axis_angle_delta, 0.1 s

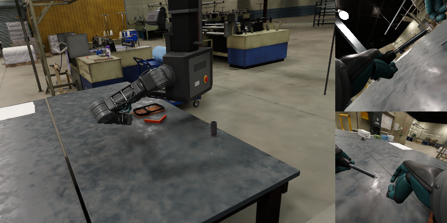R 543 52 106, 11 39 -91, 97 16 18, 2, tips 17 35 107, 18 60 108, 6 43 74, -10 40 66. L 546 245 92, 67 18 -72, -73 1 -68, 0, tips 35 -64 103, 20 -38 68, 5 -37 67, -9 -34 61. Base. Camera -775 1263 772, 56 -75 -36, -82 -57 -8

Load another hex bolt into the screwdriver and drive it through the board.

right position: 0.0 0.0 0.0; gripper: 0.2; thumb: 0.0 0.0 0.0; index: 0.0 0.0 0.0; middle: 0.0 0.0 0.0; ring: 0.0 0.0 0.0
left position: 0.0 0.0 0.1; rotation: -0.38 0.91 -0.16 0.2; thumb: -0.1 -0.1 0.0; index: 0.1 -0.9 -1.1; middle: 0.0 -1.0 -0.8; ring: 0.0 -0.8 -0.6
base: 0.1 0.0 -1.5
